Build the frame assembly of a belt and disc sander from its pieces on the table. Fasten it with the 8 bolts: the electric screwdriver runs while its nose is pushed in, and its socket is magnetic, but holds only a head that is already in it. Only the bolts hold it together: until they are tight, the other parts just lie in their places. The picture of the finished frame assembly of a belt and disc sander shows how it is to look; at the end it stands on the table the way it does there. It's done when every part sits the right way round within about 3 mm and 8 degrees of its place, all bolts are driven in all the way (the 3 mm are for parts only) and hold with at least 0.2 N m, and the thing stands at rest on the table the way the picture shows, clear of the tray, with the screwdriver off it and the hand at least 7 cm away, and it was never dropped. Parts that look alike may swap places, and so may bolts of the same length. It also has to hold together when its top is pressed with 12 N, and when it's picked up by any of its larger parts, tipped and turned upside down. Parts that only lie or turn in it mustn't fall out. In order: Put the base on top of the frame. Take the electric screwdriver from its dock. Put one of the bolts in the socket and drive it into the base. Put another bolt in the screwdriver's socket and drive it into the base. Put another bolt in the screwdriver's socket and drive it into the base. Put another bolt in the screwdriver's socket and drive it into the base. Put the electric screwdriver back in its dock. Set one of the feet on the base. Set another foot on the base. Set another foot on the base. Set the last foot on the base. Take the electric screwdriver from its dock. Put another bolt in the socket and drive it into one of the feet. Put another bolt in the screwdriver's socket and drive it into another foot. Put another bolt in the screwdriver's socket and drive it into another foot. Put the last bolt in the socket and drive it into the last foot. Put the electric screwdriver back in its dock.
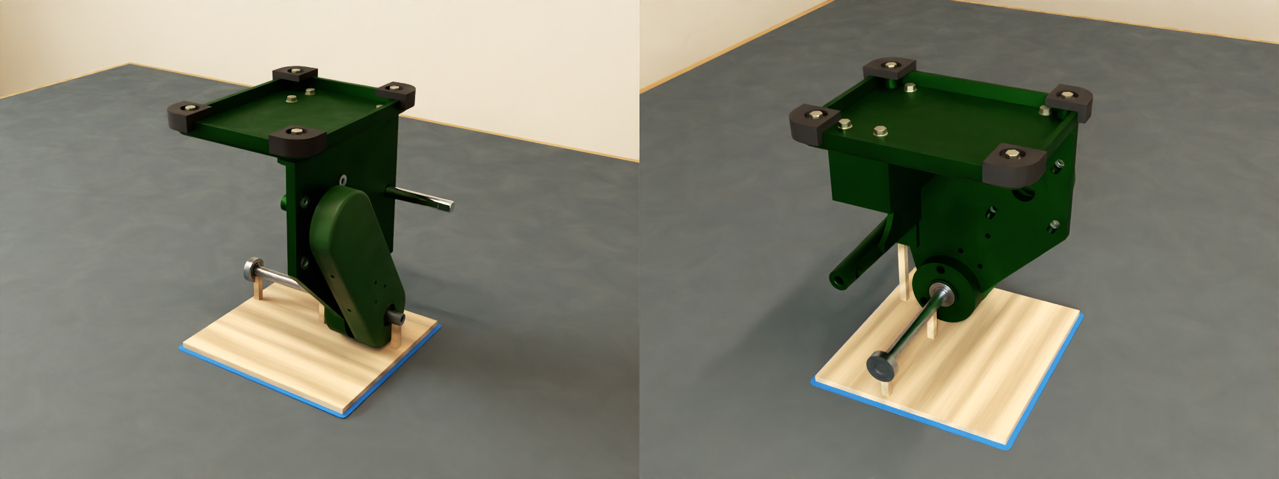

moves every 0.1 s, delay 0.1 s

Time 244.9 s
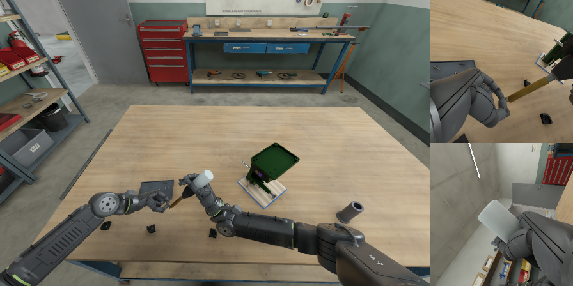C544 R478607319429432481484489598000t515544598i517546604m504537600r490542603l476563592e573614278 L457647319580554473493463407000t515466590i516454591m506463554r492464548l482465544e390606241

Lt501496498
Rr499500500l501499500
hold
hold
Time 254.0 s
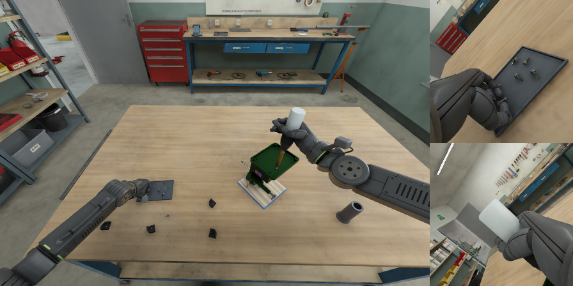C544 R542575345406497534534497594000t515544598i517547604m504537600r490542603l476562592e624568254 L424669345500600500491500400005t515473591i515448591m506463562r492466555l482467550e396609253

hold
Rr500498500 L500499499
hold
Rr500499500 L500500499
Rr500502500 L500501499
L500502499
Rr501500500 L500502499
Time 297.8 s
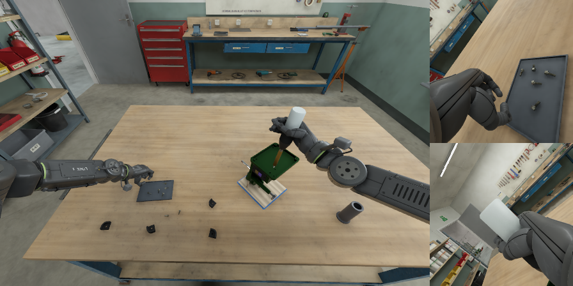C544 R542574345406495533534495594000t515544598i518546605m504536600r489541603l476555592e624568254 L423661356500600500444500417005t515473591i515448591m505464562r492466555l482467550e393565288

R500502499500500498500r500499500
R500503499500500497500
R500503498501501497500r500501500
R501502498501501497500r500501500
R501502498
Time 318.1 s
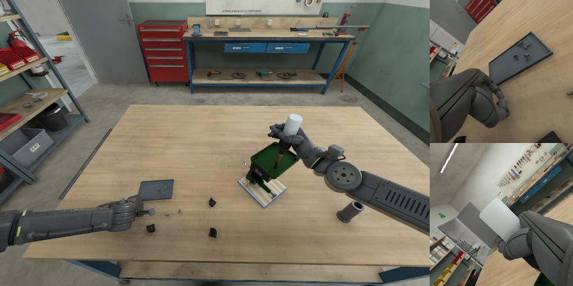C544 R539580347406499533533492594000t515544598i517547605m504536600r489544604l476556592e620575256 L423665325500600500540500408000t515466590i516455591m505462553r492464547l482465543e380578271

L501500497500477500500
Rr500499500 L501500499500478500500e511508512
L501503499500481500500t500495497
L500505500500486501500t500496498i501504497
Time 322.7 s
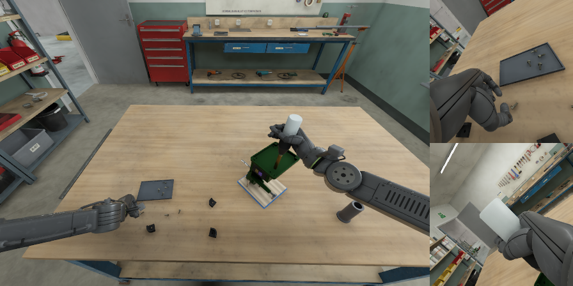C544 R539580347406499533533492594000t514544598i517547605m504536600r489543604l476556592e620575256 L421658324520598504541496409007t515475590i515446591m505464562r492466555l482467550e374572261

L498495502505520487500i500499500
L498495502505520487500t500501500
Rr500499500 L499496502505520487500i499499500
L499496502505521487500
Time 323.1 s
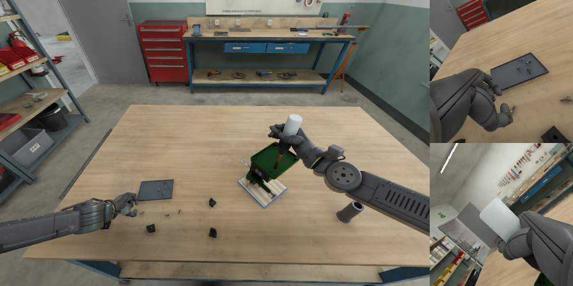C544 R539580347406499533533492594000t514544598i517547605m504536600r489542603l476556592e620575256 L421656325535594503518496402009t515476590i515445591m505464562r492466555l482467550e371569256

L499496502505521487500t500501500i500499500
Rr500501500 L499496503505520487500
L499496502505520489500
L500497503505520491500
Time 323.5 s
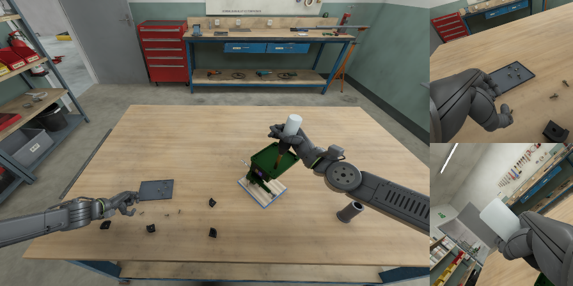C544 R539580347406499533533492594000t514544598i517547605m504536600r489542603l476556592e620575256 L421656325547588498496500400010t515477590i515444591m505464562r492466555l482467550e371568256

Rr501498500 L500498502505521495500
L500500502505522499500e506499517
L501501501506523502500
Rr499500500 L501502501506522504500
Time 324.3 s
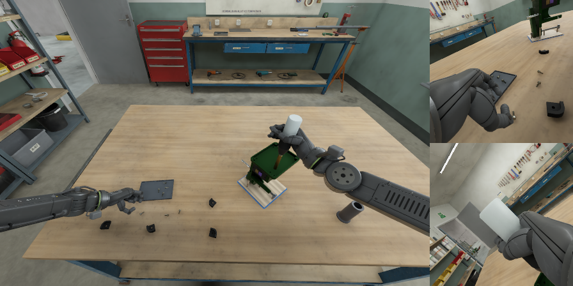C544 R539581347406499533533492594000t514544598i517547605m504536600r489543604l476556592e620575256 L422657327540590486445512418010t515477590i515444591m505464562r492466555l482467550e375567268

L503502501507522507500
L503503501507522507500
L503503501507523507500
L502503501507523507500
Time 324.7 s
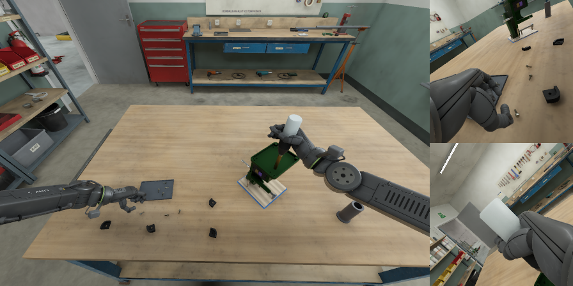C544 R539581347406499533533492594000t514544598i517547605m504536600r489543604l476556592e620575256 L422658328529594485424513436010t515477590i515444591m505464562r492466555l482467550e378567272

L502503501507522507500
L502503501507522506500e507503511
L502503501508522506500
L502503501508522507500e506505508
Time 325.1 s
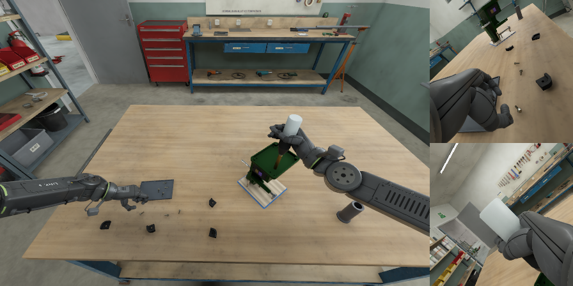C544 R539581347406499533533492594000t514544598i517547605m504536600r489543604l476556592e621575256 L423659328519597487410512459010t515477590i515444591m505464562r492466555l482467550e380567276

L503502501508522507500
L503503501507522507500
L503503501507522507500
L502503501507521507500
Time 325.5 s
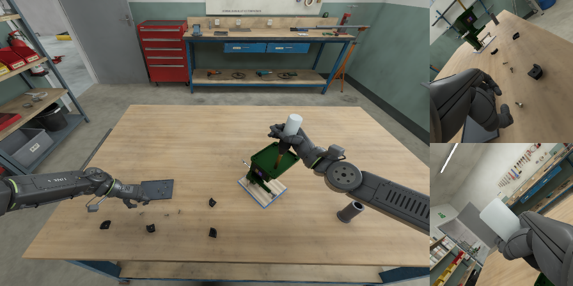C544 R539580347406499533533492594000t514544598i517547605m504536600r489543604l476556592e621575256 L423659329509599492402508481010t515477590i515444591m505464562r492466555l482467550e382567279

Rr501499500 L501503500506519506500
L501502500505517505500
L501502500504513504500
hold
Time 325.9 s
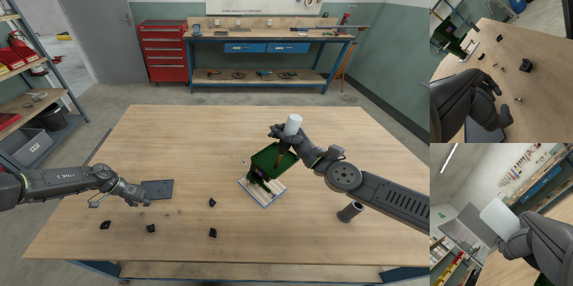C544 R539580347406499533533492594000t514544598i517547605m504536600r489543604l476556592e620575256 L424661329501600498400501505010t515477590i515444591m505464562r492466555l482467550e384567283

hold
L500499499
hold
hold
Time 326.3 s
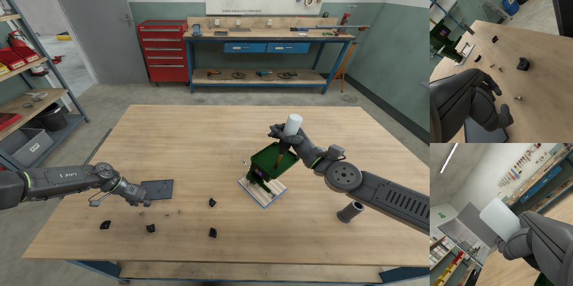C544 R539580347406499533533492594000t514544598i517547605m504536600r489543604l476556592e620575256 L424661329500600499400500508010t515477590i515444591m505464562r492466555l482467550e385567283

hold
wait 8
L500500499
L500504496500503500500
Rr500499499 L500508493501505500500
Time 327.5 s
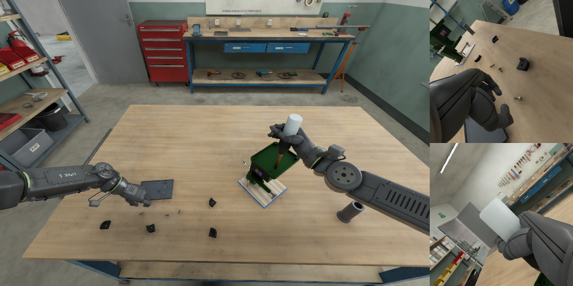C544 R539580347406499533533492594000t514544598i517547605m504536600r489543604l476556592e620575256 L424661329500600499400500508010t515477590i515444591m505464562r492466555l482467550e385567283

L500513490501507500500
L500516489501508500500
Rr500498499 L501515491
L501513494500504500500
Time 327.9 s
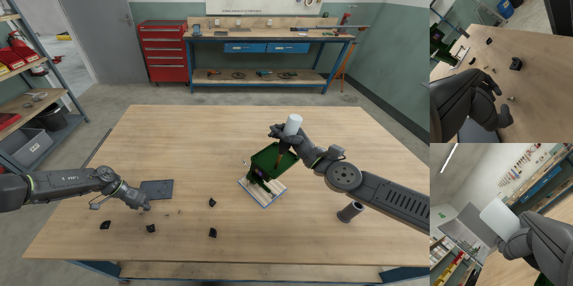C544 R539580347406499533533492594000t514544598i517547605m504536600r489542603l476556592e620575256 L423665326500600500401500516010t515477590i515444591m505464562r492466555l482467550e386570283

L501507497
Rt508528477r500499500
hold
hold
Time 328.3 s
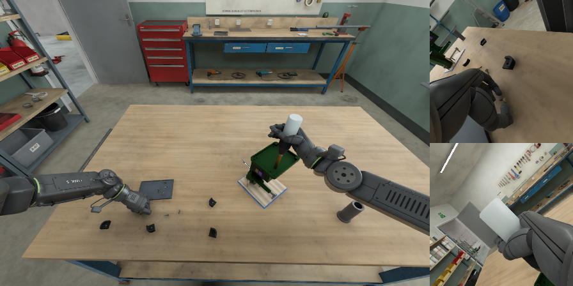C544 R539580347406499533533492594000t515544598i517547605m504536600r489543603l476556592e620575256 L424668325500600500402500518010t515477590i515444591m505464562r492466555l482467550e386571284

Rr500501500
hold
L500500499
Rr501497499 L500501499
Lt500497500i500503500
Rr500498500 Lt500499500i500501500
Rr500500501 Lt500496499i500504499m500500499r500500499l500500499
Rr500501501 Lt500494498i501506498m500500497r500500497l500500498
Rr500502501 Ll501500498
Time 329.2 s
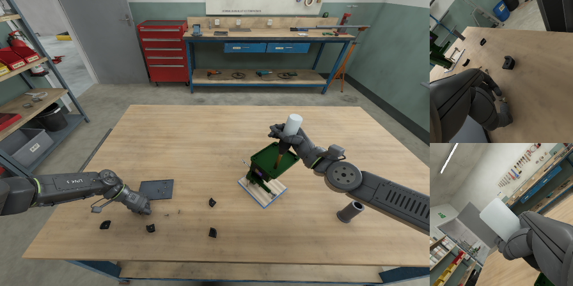C544 R539580347406499533533492594000t515544598i517547605m504536600r489542604l476556592e620575256 L424668325500600500402500518006t515474590i515446591m505464561r492466555l482467550e386572284

Lt501495499i501504499m500500497l501500498
Rr500499499 L501500499t500497499i500503499m500500497r500500498l501500498
L501501499t500497499r500500498l500500498
Rr500497499 Li500503500m500500497r499500498l500500498
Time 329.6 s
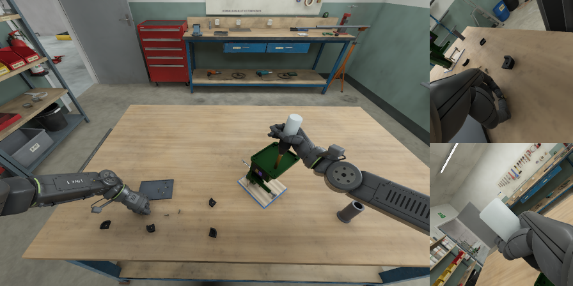C544 R539580347406499533533492594000t515544598i517547605m504536600r489543604l476556592e620575256 L424669325500600500402500518000t515468588i516452589m505464557r492466552l483467547e387572284

L500502500t500500501i500501501r499500498l500500498
L500502500r500500498l500499498
Rr500501500 Li500499502m500499499r500499499l500499499
Lt500501501m500499501l500499500
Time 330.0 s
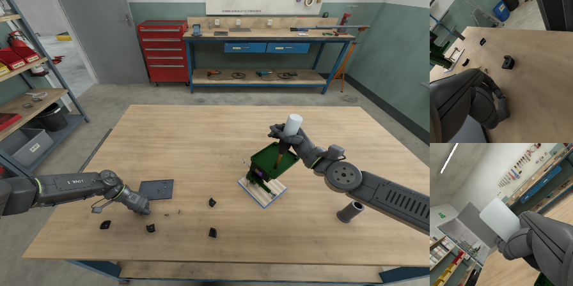C544 R539580347406499533533492594000t515544598i517547605m504536600r489542604l476556592e620575256 L424669325500600500402500518000t515468588i516453589m505464555r492466549l482467545e387572284

Lm500500502r500499502l500500502
Rr501497499 Lm500500503
Lm500500503r500500503l500500502
L499501499t499502501i499498502
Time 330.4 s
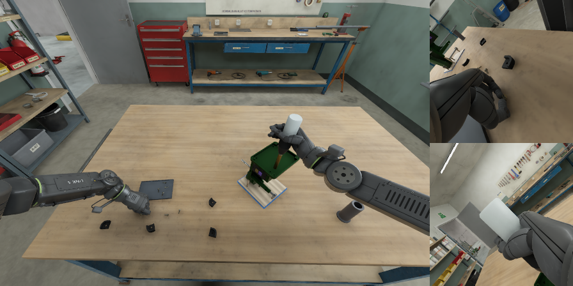C544 R539580347406499533533492594000t515544598i517547605m504536600r489542604l476556592e620575256 L424669325500600500402500518000t515468589i516453589m505463557r492465551l482467546e387572284

Rr499500500 Lm500500503l500500501
Li499497502m500500504r500501504l500501503
L500502500t501499500i500500501r500501503
Lt501496499i500502500m500500499r499500500l501500500
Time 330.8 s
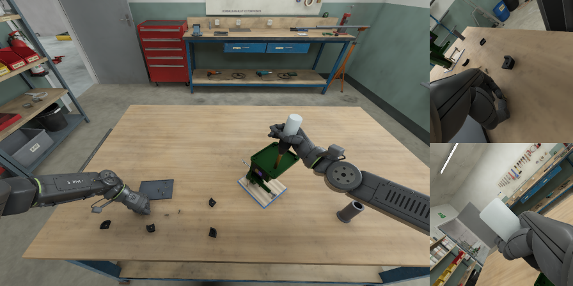C544 R539580347406499533533492594000t515544598i517547605m504536600r489542603l476556592e620575256 L424669325500600500402500518000t514469589i516453590m506463561r492466554l482467548e386572284

Rr501500500l501499500 Lt501494498i501504499r500500497l501500498
L500501499
Lm500500497r500500498l500500498
Rr500498500 L499501499i500504499r500500498l500500498
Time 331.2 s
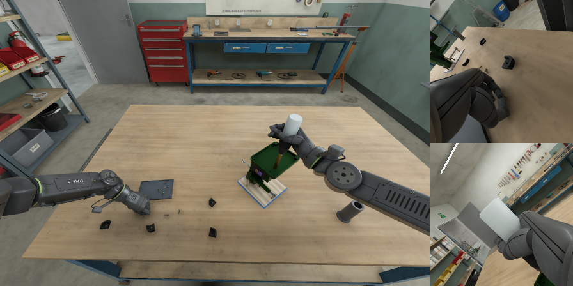C544 R539580347406499533533492594000t515544598i517547605m504536600r489542604l476556592e620575256 L424669325500600500402500518000t515466589i516453589m506463559r492466553l483467547e387572284

Rr500498499 Lm500500497r500500498
Rr500499500 Lm500500497r500500498l500499498
Rr500501500 Lr500500498
Rr500501500 Lm500500498r500500498l500499498
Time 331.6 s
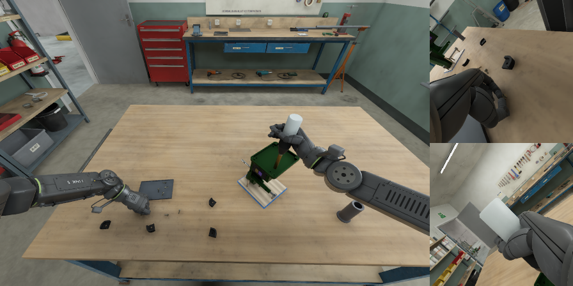C544 R539580347406499533533492594000t515544598i517547605m504536600r489542603l476556592e620575256 L424669325500600500402500518000t515466589i516454590m506463556r492466550l482467545e386572284

Lm500499498r500499498
Rr501497499l499500500 Ll500499499e494520484
Ll500499499
Lr500499499
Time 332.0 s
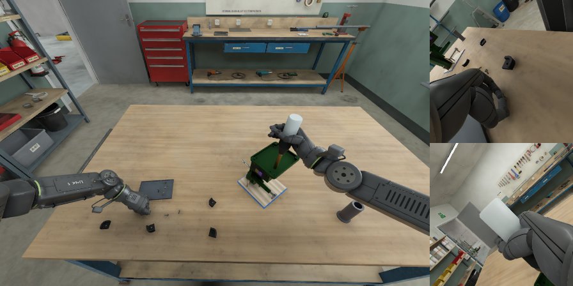C544 R539580347406499533533492594000t515544598i517547605m504536600r490541603l476556592e620575256 L424669325500600499402500518000t515466589i516454590m506462553r492466548l482465543e385576281

Rr499500500l501499500 Li501504498
hold
Lt500496499r499499499
Lt500497500i500503499
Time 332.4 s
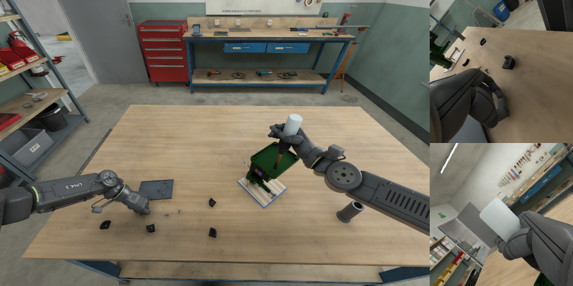C544 R539580347406499533533492594000t515544598i517547605m504536600r489542603l476556592e620575256 L424669325500600500402500518000t515466589i516454590m506462553r492465547l482465543e385577280

Lt500498500
L499502499
Rl500499500
hold
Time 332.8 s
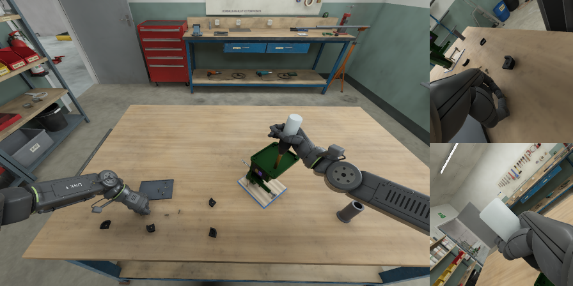C544 R539580347406499533533492594000t515544598i517547605m504536600r489542603l476556592e620575256 L424669325500600500402500518000t515466589i516454590m506462553r491464547l482465543e385577280

hold
Lr500500501
Rr501500500 Lt500499500i500502499l500500501
hold
Lm500500501
R499499499r500498500
R499495499 L499501499
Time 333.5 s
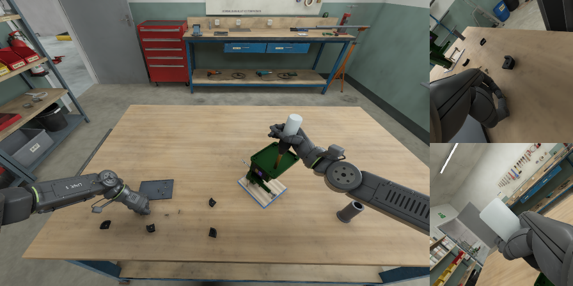C544 R539580347406499533533492594000t515544598i517547605m504536600r490542603l476556592e620575256 L424669325500600500402500518000t515466589i516454590m506462554r491464548l481465543e385577280

R499490498 L499500499
R498483498500500502500r500501500 L499499499
R496477497500500505500r500502500 L499497499
R492476495500499508500 L500493500
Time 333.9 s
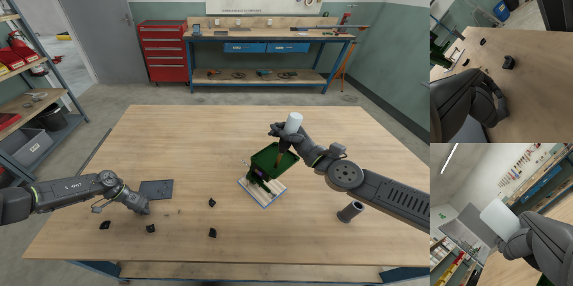C544 R538577347406498533533493594000t514544598i517547605m504536600r489543604l476556592e621573256 L424668325500600500402500518000t515466589i516453590m506462554r491464548l481465544e384576279

R486482494500498512500r501497499 L501489500t500498499i500503499
R482491494500497517500r501495498 L502486499500498499500
R478499493500496520500l501499500 L503486498500496497500
R477504492500496522500r500499500 L504487498499493495500
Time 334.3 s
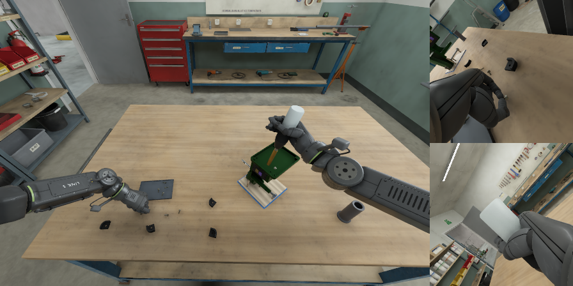C544 R534571345406483531532498595000t514544598i517547605m504536600r490541603l476556592e618579258 L424665325500600500401500517000t515466590i516454590m506462554r491464548l481465544e383574278

R476506491500496523500i499471482r499502501 L506489498499490493500
R475506491499497524500 L508491497499487492500
R475507491499497524500 L509492497499485490500
R475506491500497524500r500499500l500499500 L510493497498484490500
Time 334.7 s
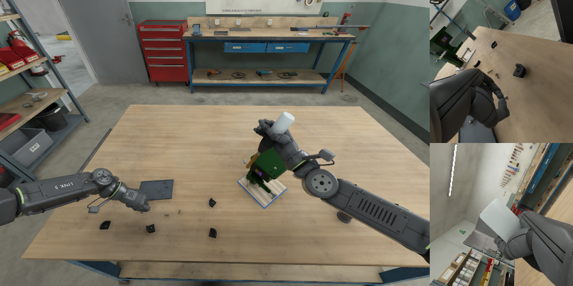C544 R526572342413458527527507596000t514544598i517547605m504536600r489543604l476556592e610594259 L426661325508600499400508505000t515466590i516454590m506462554r491464548l481465544e380574274

R475507491500496523500 L510493497498484489500
R474507492500496522500 L510494497498484489500
R472510491499495520500r501500500 L510494496499484489500
R468514489499495516500e468526505 L511495496499483489500
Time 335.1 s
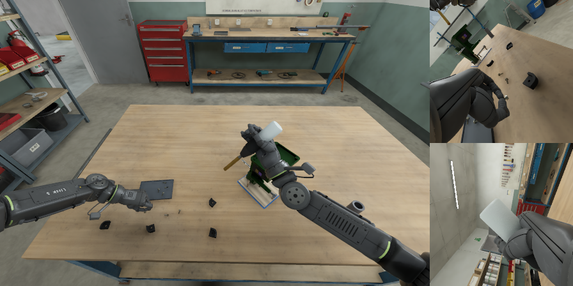C544 R518574340426437524520513597000t514544598i517547605m504536600r489542604l476556592e599608260 L430659324520598500403520486000t515466590i516454590m506462554r491464548l481465544e378575269

R463520487498494509500 L511494496499483489500
R458525486498493503500r500498499 L511494496498484490500
R454529485498493497500i499471483 L510494496498484490500
R452531484499492493500 L511494497498484490500
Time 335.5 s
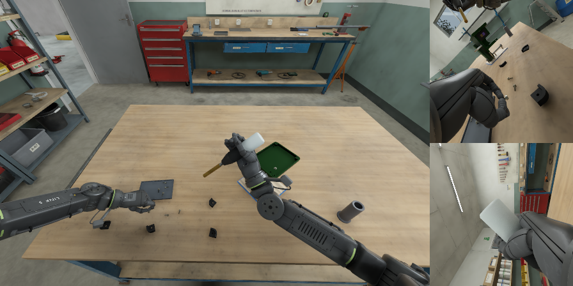C544 R508580337433429521513517598000t514544598i517547605m504536600r490543604l476556592e591613261 L434658323531595503409530470000t515466590i516454590m506462554r491464548l481465544e377576266

R455529484499493492500r500499500l501498500 L510494497497484490500
R461525486499493492500 L510495497495485491500
R472519490499495494500r500501500 L509495497493486491500
R484511494r500501500 L509495498490487492500
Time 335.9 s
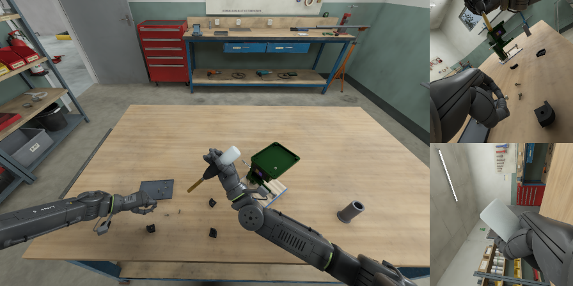C544 R491591331426435515505518598000t514544598i517547605m504536600r489542604l476555592e582618263 L437656323541591505422538450000t515466590i516454590m506462554r491464548l481465544e375577261

L508495498488488492500
Rr500498499 L507495499486488493500
R501499499r501497499 L507496499485489493500
R501498499500500499500 L507496499485489493500
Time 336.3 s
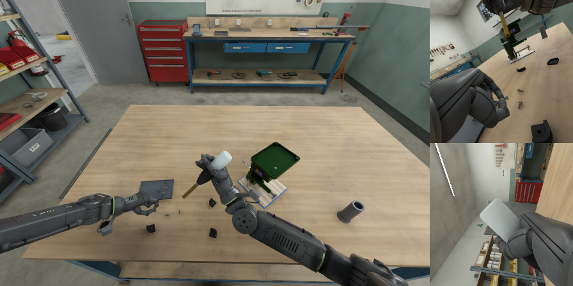C544 R488594330424436514504518598000t514544598i517547605m504536600r489542603l476555592e581619263 L440654322549587499434537435000t515466590i516454590m506462554r491464548l481465544e375577261

Rr500499500 L508496498486490493500
Ri499471482r500501501 L508496498486490494500
R501499499 L508496498485489494500
Rr500501501 L508496499485489493500
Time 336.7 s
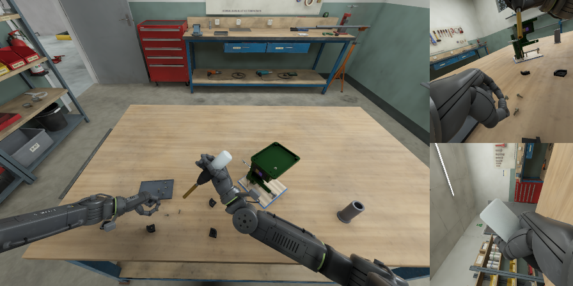C544 R488594330424437514504518598000t514544598i517547605m504536600r489542604l476555592e581619263 L442653322556582491445529421000t515466590i516454590m506462554r491464548l481465544e375577261

L507497498485489493500
L507496498486490493500
L507496498486490494500
L507496498485490494500
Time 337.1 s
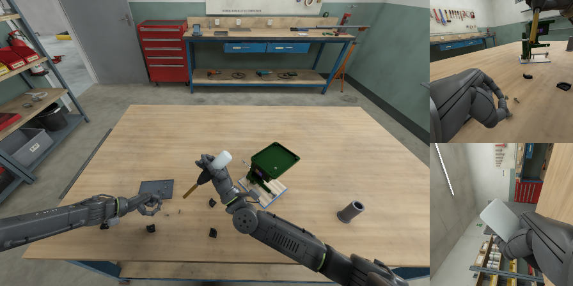C544 R488594331424437514504518598000t514544598i517547605m504536600r489543605l476555592e581619263 L445652321564575485458518411000t515466590i516454590m506462554r491464548l481465544e375576262

L508496498485489493500
L507496498485489493500
L507497498485489493500
L507497498485489494500
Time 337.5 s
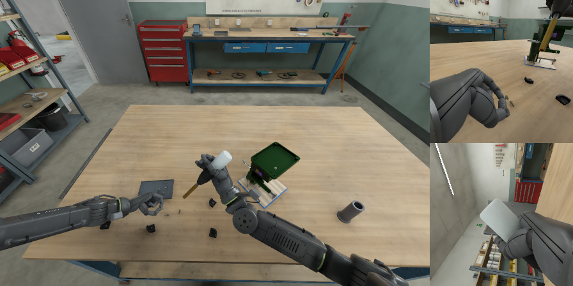C544 R488594331424437514504518598000t514544598i517547605m504536600r489543605l476555592e581619263 L447651321572566481470504405000t515466590i516454590m506462554r491464548l481465544e375575263

L507497497485489494500
Rr500499499 L508497497485489493500
L507497497485490493500
L507497498486490494500
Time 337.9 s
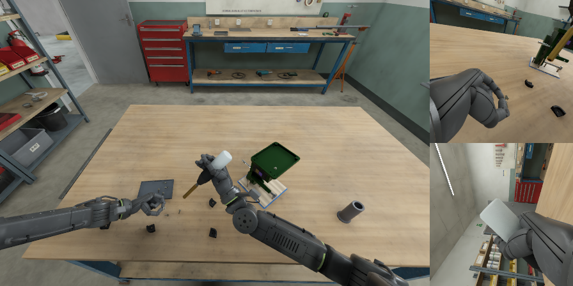C544 R488594330424437514504518598000t514544598i517547605m504536600r489543604l476555592e581619263 L450650320580557479483489402000t515466590i516454590m506462554r491464548l481465544e376575264

Rr500498499 L506497498488491495500
Rl500499500 L505497498490492495500
L504497498492494496500
hold
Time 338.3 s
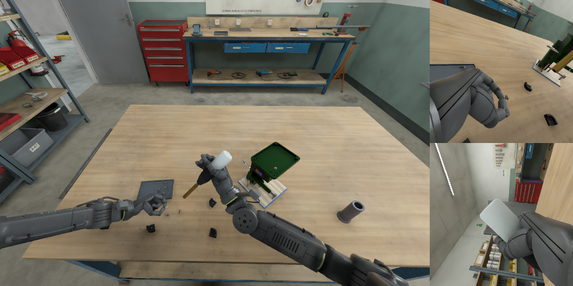C544 R488594331424437514504518598000t514544598i517547605m504536600r489542603l476555592e581619263 L451649320585549480491477403000t515466590i516454590m506462554r491464548l481465544e376574264

Rr500500501
hold
Rr500501500
Rr500502500l501499500
Rr500501500
Rr501497499
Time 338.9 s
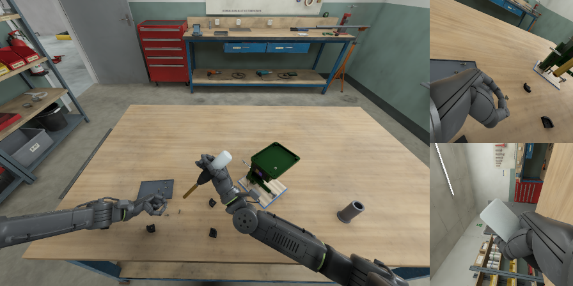C544 R488594330424437514504518598000t514544598i517547605m504536600r489544604l476555592e581619263 L452649320586547481493473404000t515466590i516454590m506462554r491464548l481465544e376574264

Ri499471483r501495498
Rr501496499
Rr499500500
Rr499502501
Rr499503501
Rr500501500
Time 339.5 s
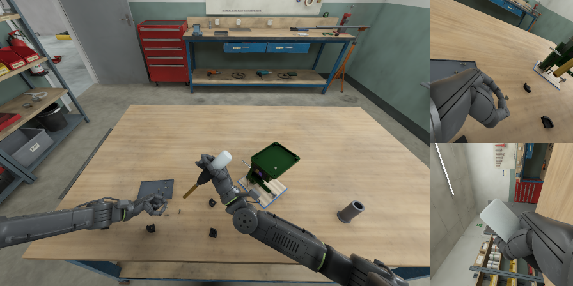C544 R488594331424437514504518598000t515544598i517547605m504536600r489543604l476555592e581619263 L452649320586547481493473404000t515466590i516454590m506462554r491464548l481465544e376574264

Rr501499500
Rr501497499
hold
Rr500499500
Rr500501500
hold
hold
Rr500497499
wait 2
R500500499501499501500i499471482r500501501
